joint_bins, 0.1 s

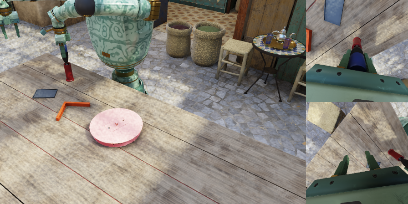R joints 77 73 -58 108 133 -128 19, 438 -409 251, 0 -1 -100, -86 52 -1, 50. L joints 112 -20 -109 89 127 -79 80, 313 -157 169, 1 0 -100, -73 -69 -1, 37. Torso joints 307. Base. Camera 1145 997 836, -67 -45 -60, -57 82 1

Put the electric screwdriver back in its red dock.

128 128 128 128 128 128 128 116 128 128 128 128 128 128 128 0 128 128 128 128
